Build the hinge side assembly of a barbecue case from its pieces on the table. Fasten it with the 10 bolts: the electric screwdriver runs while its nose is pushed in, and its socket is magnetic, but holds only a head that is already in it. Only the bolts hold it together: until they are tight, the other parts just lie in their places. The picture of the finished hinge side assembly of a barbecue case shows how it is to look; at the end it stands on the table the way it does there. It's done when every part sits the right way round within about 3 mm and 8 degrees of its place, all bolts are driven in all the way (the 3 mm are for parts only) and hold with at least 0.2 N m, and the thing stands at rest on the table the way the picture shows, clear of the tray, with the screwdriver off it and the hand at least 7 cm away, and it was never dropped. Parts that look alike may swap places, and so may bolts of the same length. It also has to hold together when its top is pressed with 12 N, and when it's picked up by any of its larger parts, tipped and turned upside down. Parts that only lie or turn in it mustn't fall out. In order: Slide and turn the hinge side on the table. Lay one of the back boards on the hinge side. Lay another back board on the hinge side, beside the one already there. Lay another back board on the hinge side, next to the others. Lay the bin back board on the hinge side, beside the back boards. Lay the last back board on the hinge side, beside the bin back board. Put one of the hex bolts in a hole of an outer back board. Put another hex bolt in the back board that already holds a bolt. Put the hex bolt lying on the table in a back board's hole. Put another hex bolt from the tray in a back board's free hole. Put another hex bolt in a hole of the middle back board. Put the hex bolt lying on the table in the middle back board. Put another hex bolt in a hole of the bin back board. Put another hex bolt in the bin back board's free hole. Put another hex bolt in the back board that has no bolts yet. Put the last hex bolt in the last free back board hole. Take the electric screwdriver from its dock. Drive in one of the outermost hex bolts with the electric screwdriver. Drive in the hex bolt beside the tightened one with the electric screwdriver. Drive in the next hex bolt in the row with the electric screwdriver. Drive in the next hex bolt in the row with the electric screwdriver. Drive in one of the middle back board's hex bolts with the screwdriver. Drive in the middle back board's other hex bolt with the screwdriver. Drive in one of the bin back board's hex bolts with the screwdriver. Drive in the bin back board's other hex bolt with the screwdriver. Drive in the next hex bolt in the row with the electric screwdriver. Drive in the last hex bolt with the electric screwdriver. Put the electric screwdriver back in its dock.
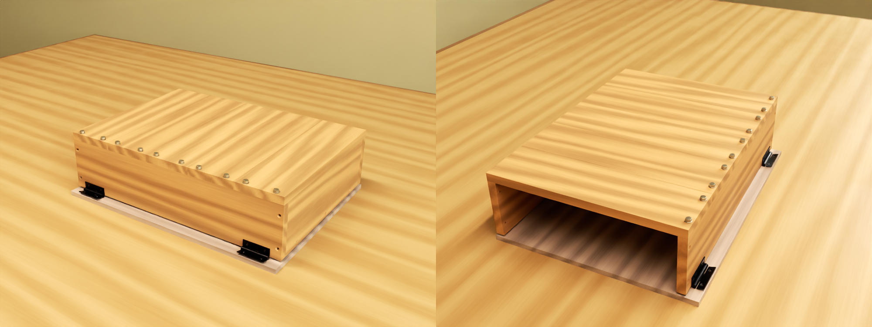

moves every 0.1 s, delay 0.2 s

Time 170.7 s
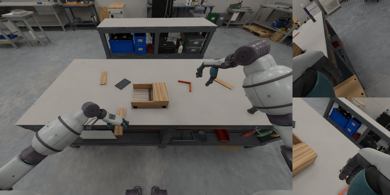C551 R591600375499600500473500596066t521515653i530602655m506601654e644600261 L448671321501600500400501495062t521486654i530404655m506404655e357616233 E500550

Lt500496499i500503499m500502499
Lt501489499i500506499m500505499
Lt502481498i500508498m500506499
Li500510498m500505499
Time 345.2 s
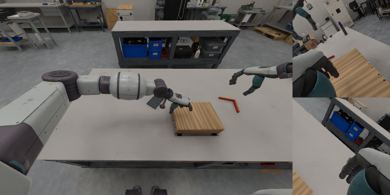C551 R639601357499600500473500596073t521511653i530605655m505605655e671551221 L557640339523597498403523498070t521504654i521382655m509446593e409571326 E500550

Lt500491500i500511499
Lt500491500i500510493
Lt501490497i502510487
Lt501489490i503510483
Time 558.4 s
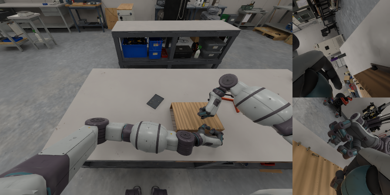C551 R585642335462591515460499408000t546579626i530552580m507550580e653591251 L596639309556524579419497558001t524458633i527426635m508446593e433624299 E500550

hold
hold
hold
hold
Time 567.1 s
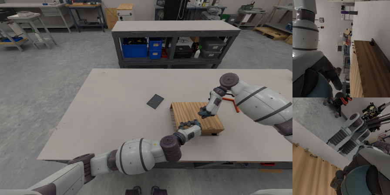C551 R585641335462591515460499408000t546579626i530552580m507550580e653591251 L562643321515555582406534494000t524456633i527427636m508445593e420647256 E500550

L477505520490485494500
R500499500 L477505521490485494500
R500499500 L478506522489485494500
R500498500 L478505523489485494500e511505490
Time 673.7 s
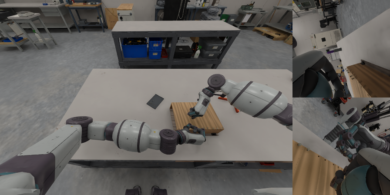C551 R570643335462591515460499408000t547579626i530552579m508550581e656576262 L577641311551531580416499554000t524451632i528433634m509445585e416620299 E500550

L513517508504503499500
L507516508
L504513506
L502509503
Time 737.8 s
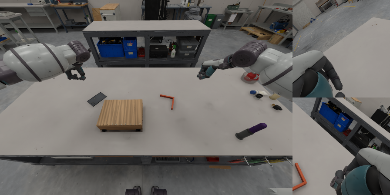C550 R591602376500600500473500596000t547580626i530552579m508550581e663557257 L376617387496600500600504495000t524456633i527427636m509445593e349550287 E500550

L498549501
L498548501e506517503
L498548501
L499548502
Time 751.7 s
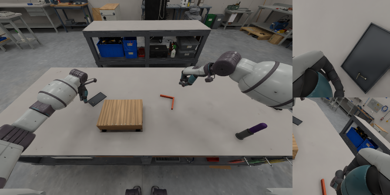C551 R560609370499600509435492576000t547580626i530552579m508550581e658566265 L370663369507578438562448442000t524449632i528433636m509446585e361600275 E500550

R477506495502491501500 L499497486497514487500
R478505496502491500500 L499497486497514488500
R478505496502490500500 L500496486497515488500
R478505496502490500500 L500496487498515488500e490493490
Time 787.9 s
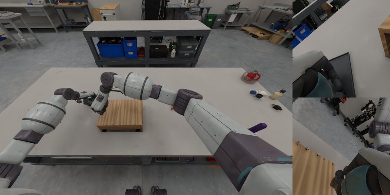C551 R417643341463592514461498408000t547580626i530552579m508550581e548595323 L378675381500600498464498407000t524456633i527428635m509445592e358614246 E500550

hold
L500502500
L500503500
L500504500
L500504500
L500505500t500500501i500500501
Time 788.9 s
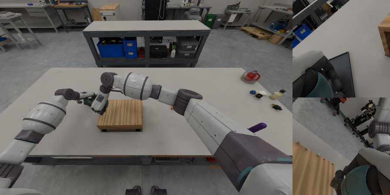C550 R417643341462592514461498408000t547580626i530552579m508550581e548595323 L378675381500600498465498407000t524455633i527428635m509445592e359615247 E500550

L500501500
hold
hold
hold
Li499499501
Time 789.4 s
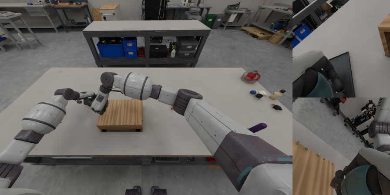C550 R417643341462592514461499408000t547580626i530552579m508550581e548595323 L378675381500600498465498407000t524455633i527428635m509445592e359614246 E500550

L500502500t499501501
L500503500t500499500i500501500
Lt500497499i500502499m500500499
Lt501496498i501504498m500501496
hold
Lt500498499m500500496
L500502500m500500496
Lt500499500m500500496
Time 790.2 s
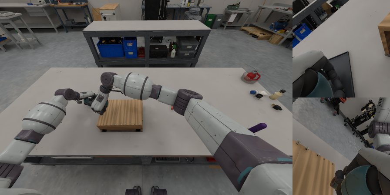C551 R417643341463592514461498408000t547580626i530552579m508550581e548595323 L378676381500600498464498407000t525452631i528432633m509446588e359615246 E500550

Lt500499500i500501501m500500496
L500503499m500500496
Lt500499500m500500496
Lt500498500i500501500m500500496
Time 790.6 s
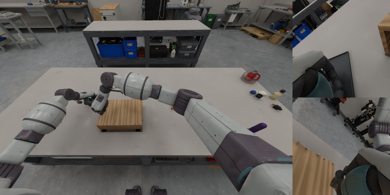C550 R417643341462592514461499408000t547580626i530552579m508550581e548595323 L378676381500600498465498407000t525451632i528432633m509446583e359615246 E500550

Lm500499497
hold
Lt500499500i500501501
L500503500m500500501
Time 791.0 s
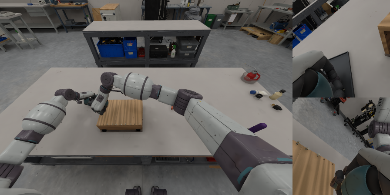C550 R417643341462592514461498408000t547580626i530552579m508550581e548595323 L378676381500600498465498407000t525450632i528432633m509445579e359615246 E500550

Lm500500502
hold
Lt500498499m500500502
hold
hold
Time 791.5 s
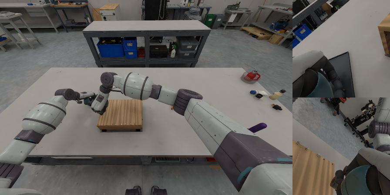C550 R417643341462592514461499408000t547580626i530552579m508550581e548595323 L378676381500600498465498407000t525450632i528433634m509445582e359615246 E500550

L500504500501500500500
L501504500503500499500
L502504501505500498500m500500499
L501504501504500499500
Lt500499500
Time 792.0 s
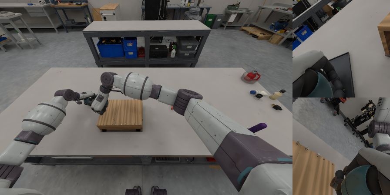C550 R417643341462592514462499408000t547580626i530552579m508550581e548595323 L378676382502600503465503407000t524450632i528433634m509445582e359616245 E500550

hold
Lm500500501
hold
L500503500
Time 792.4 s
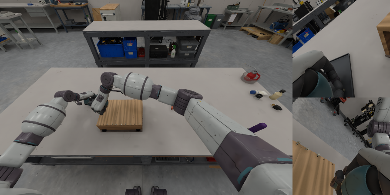C550 R417643341462592514461499408000t547580626i530552579m508550581e548595323 L378676382501600503465504407000t524450632i528433634m509445582e359616244 E500550

Lm500500499
L500502500t500501500i500499500m500500499
hold
Lt500502500i500498500
Lt500502500
Lt500503500i500498500
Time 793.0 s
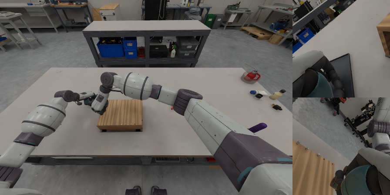C551 R417643341463592514461499408000t547580626i530552579m508550581e548595323 L378676381501600503465504407000t524450631i528432634m509445581e359616244 E500550

L500501500t500503501
Lt500503501i499498500
Lt500503501
Lt500503501i499500500
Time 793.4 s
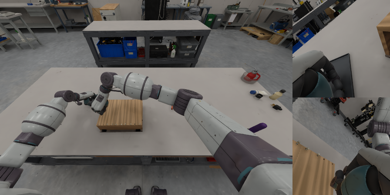C551 R417643341463592514461499408000t547580626i530552579m508550581e548595323 L378676381501600503465504407000t524452631i527430634m509445581e359616244 E500550

Li500501500
L500502500t500502503i500500502m500501512
L500503500t500501502i500499501m500501511
Lt500498501i500501500m500500506
Lt500497499i500502499m500500496
L500503500m500500496
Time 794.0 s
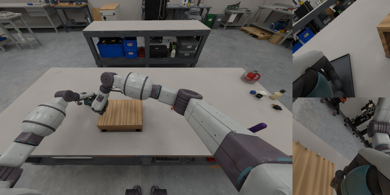C550 R417643341462592514461499408000t547580626i530552579m508550581e548595323 L378676382501600504465504407000t524453632i527430635m509446591e359616244 E500550

L500502500t500498500m500500496
Li500502500m500500496
L500501500
Lt500499500m500500496
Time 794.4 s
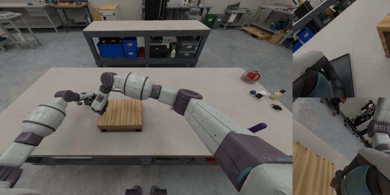C550 R417643341463592514461498408000t547580626i530552579m508550581e548595323 L378676381501600503465504407000t524450631i528432634m509446586e359616244 E500550

hold
Lm500499498
Le495494500
Lm500499500
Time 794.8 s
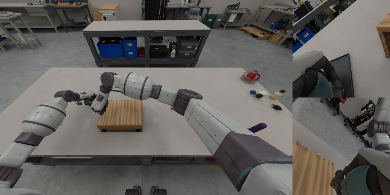C551 R417643341463592514461499408000t547580626i530552579m508550581e548595323 L379676381501600504465504407000t524450632i528433634m509446582e359616244 E500550

L500500500
L500497500
L499493500499500496500m500500501
L498489500497500492500
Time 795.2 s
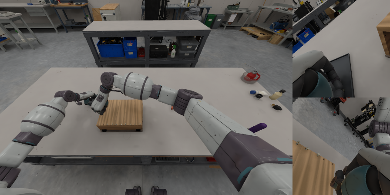C551 R417643341463592514461498408000t547580626i530552579m508550581e548595323 L379676381501600504465504407000t524450632i528433634m509445581e358614244 E500550

L497488501495500488500m500500502
L497487502494500485500
L497489502495500485500
L498492501496500488500m500500501
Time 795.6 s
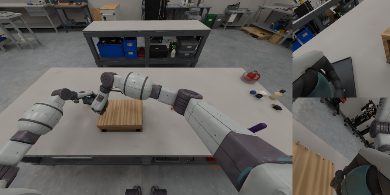C550 R417643341463592514461499408000t547580626i530552579m508550581e548595323 L378671381514599499465504406000t524450632i528433634m509445583e357613247 E500550

L499496500497500493500
Lm500501501
hold
Lm500500501
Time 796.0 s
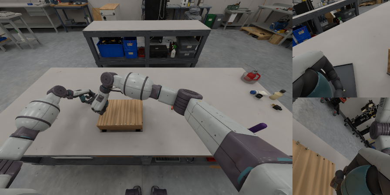C551 R417643341463592514461499408000t547580626i530552579m508550581e548595323 L378668382528596494466504406000t524450632i528433634m509445584e358613249 E500550

hold
hold
L500500500
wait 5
L499499495500498500500
L498498489500495500500
L497497479500491500500
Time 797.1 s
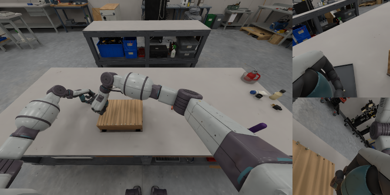C551 R417643341463592514462498408000t547580626i530552579m508550581e548595323 L378668381528596494466504406000t524450632i528433634m509445585e358613248 E500550

L497495470500487500500
L496494464500483500500
L496494461500482500500
L496496460500482500500
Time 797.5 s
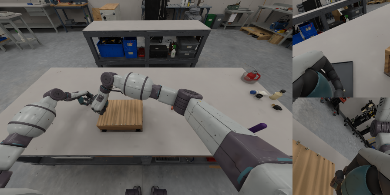C551 R417643341462592514462498408000t547580626i530552579m508550581e548595323 L377666372528596498480504402000t524450632i528433634m509445585e352611233 E500550

L496497460500482500500
L496498460500481500500
L496499460500481500500e510509451
L496500460499482500500
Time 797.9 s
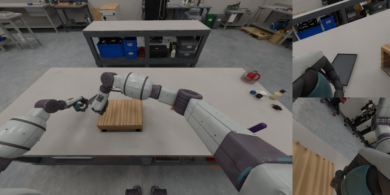C551 R417643341462592514462498408000t547580626i530552579m508550581e548595323 L375664356527596506506504400000t524450632i528433634m509445585e349608211 E500550

L496502461499482500500
L496503461500481500500
L496505460499481500500
L496505460499482500500
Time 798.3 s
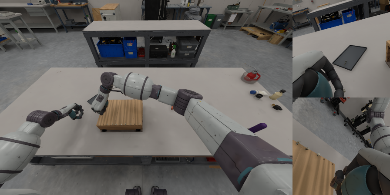C551 R417643341462592514462498408000t547580626i530552579m508550581e548595323 L374664341525596513532504405000t524450632i528433634m509445585e358615192 E500550

L496505461499482501500
L497507461499481501500
L497508461499481501500
L497510463498482501500
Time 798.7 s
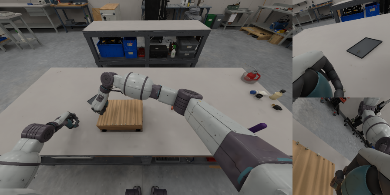C551 R417643341462592514462498408000t547580626i530552579m508550581e548595323 L372665325521596519556504417000t524450632i528433634m509445585e374623175 E500550

L497512466497484502500
L499513474495487504500
L501513484492491507500
L502512495489496509500
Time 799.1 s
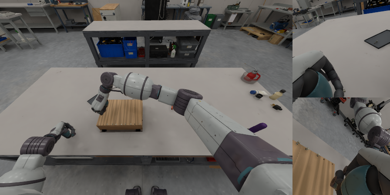C550 R417643341462592514462498408000t547580626i530552579m508550581e548595323 L370669310514597522574504433000t524450632i528433634m509445585e390629164 E500550

L502512501487499510500
L502510503488500509500
L502507502491500507500
Lt500500501i500500501
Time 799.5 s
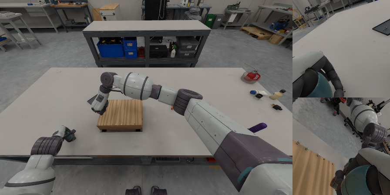C551 R417643341463592514461499408000t547580626i530552579m508550581e548595323 L370673307501600509577504437000t524450632i528433634m509445585e391632170 E500550

hold
L501501500499500500500
Lt500499500
Li500501499
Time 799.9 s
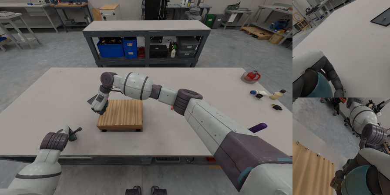C551 R417643341463592514461499408000t547580626i530552579m508550581e548595323 L370674307497600503577504437000t524450633i528433635m509445585e390633173 E500550

hold
L500501500
L500503500
L500504500i500501500
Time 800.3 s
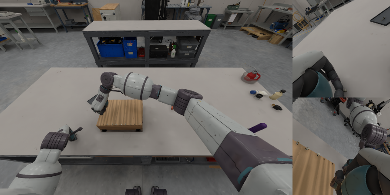C551 R417643341463592514461498408000t547580626i530552579m508550581e548595323 L370675307497600502577504437000t524450633i528433635m509445585e390633173 E500550

L500504500
L500504500
L500505500
L500500500
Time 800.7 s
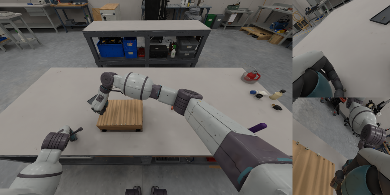C551 R417643341463592514461498408000t547580626i530552579m508550581e548595323 L370676307497600502577504437000t524450633i528433635m509445585e390634173 E500550

hold
hold
hold
hold
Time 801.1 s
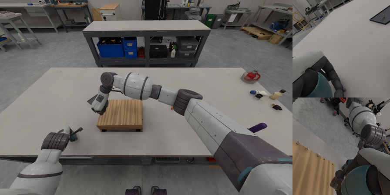C551 R417643341463592514461498408000t547580626i530552579m508550581e548595323 L370676307497600503577504437000t524450633i528433635m509445585e390634173 E500550

hold
hold
hold
Li500501500
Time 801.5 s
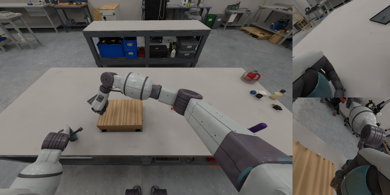C551 R417643341463592514461498408000t547580626i530552579m508550581e548595323 L370676307497600502577504437000t524450633i528433635m509445585e390634173 E500550

Lt500501500i500499500
hold
Lt500502500i500498500
Lt500502500i500498500
